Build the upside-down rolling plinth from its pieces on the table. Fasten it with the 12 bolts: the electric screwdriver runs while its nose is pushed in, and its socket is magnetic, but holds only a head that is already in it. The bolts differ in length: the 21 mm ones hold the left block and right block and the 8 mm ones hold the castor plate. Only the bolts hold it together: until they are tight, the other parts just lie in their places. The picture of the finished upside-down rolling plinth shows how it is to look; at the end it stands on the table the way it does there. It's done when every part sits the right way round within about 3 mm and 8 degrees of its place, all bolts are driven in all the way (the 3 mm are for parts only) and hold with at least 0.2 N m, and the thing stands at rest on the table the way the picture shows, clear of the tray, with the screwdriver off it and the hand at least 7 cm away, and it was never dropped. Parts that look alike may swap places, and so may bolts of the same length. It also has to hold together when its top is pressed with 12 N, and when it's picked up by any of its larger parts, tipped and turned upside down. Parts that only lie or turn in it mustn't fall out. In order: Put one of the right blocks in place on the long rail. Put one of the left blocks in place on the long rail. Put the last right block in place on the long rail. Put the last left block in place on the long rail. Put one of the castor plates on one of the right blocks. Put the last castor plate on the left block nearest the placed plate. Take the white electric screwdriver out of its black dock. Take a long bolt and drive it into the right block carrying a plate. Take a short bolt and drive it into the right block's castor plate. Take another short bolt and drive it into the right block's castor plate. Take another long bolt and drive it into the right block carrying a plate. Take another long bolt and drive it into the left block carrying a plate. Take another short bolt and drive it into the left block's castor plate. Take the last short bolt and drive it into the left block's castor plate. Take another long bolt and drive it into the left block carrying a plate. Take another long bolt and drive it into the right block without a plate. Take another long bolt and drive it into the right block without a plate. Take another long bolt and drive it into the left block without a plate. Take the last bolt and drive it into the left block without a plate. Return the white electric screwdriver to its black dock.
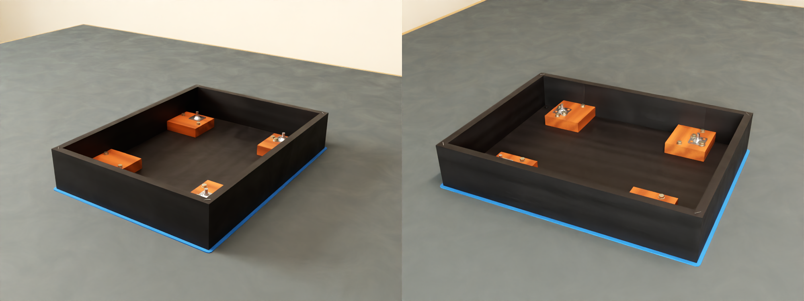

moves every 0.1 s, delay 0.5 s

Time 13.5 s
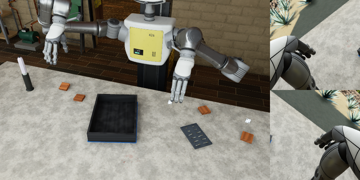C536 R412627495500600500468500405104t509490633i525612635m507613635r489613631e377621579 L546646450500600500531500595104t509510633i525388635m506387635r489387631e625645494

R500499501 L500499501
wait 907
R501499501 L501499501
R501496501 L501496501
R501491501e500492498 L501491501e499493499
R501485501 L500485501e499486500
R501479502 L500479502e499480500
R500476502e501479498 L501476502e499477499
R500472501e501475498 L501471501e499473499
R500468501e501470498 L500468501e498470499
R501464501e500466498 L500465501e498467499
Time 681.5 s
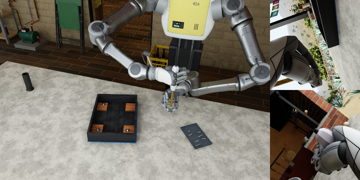C536 R560630467595496530530497405000t523566614i522544569m506544569r489540564e452618543 L544684460487530405599511490000t519456622i520444623m507452570r489454563e659652496

L501497501499500500500t499496498
Ri501506493 L501492501497500499500t499496498e498494495
Rm500505496 L500488500496501498500t499496499
L500488501496501498500t499496499
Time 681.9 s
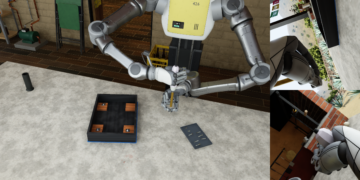C536 R560630467595496530530497405000t523566614i522544569m505544569r489540564e452618543 L544684460487530405599511490000t519456622i520444623m507452570r489454563e659652496

L500489501t499496498
L500491501t499496498
Rm501505495 L501493501t499496498
Lt499496498
Lt499496498
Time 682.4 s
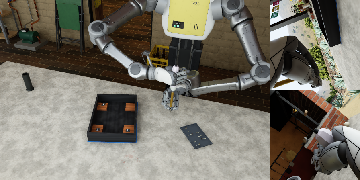C536 R560630467595496530530497405000t523566614i522544569m506544569r489540564e452618543 L544680459486526404599509488000t519456622i520444623m507452570r489454563e659650494

L500499501t499496498
L500501501t499496498
L500507501t499496498
Rm500505496 L500512501t499496498
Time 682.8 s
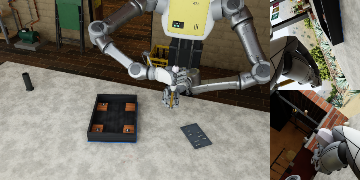C536 R560630467595496530530497405000t523566614i522544569m506544569r489540564e452618543 L544677460487525404599509488000t519456622i520444623m507452570r489454563e659649493

L500514502t499495498
Rm499505496 L500512502t499495498
Lt498496498
L501501500t500497499
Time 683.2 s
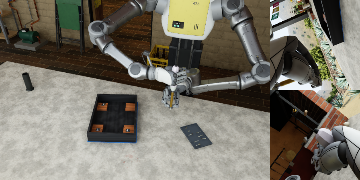C536 R560630467595496530530497405000t523566614i522544569m506544569r489540564e452618543 L544678459487525404599509488000t519456622i520444623m507452570r489454563e659649493

Lt500497499
L500499502t500497499
Rm500505495 Lt500497499
Lt500497499
